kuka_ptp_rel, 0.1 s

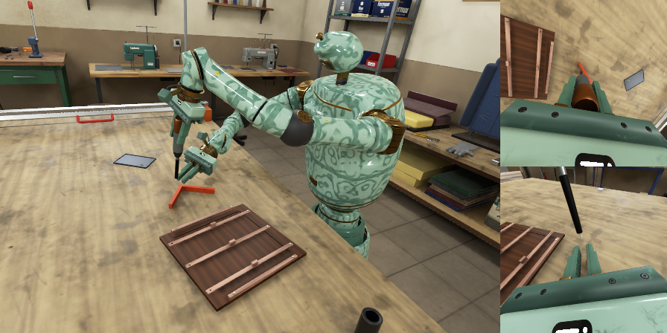R joints 78 23 -78 88 26 -33 -133, 682 36 104, 71 62 -33, 70 -69 22, 12. L joints 110 11 -61 51 115 -123 105, 698 107 281, 25 -16 -96, 40 -88 25, 30. Torso joints 202. Base. Camera 749 913 598, -29 -84 -45, -96 28 8

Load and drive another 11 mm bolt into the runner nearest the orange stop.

R: PTP_REL {A1 0.69, A2 -1.13, A3 -0.93, A4 1.10, A5 2.73, A6 -3.10, A7 1.11}
R: GRIP(0.0)
L: PTP_REL {A1 0.04, A2 0.45, A3 -0.39, A4 -1.87, A5 -0.88, A6 -0.72, A7 -1.64}
L: GRIP(0.3)
